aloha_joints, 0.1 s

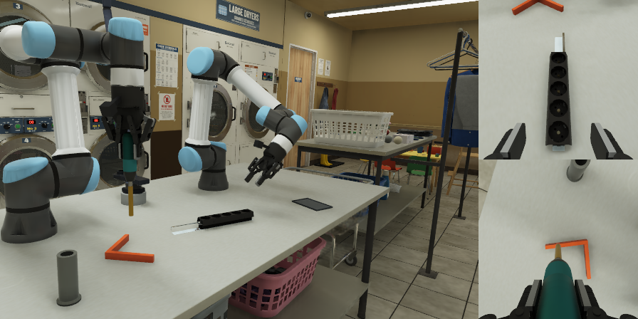R joints -8 -14 108 94 89 57, 466 -342 1066, 0 1 -100, -91 -41 -1, 32. L joints -6 6 119 102 50 56, 475 177 911, -22 -67 -71, -95 32 -1, 62. Camera 1199 -854 1196, -60 78 -17, 79 62 4
[-0.111, 0.106, 2.080, 1.782, 0.875, 0.983, 0.73, -0.147, -0.237, 1.884, 1.645, 1.559, 0.996, 0.37]

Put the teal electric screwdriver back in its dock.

[-0.111, 0.107, 2.079, 1.780, 0.875, 0.980, 0.73, -0.270, -0.232, 1.874, 1.640, 1.563, 0.999, 0.26]
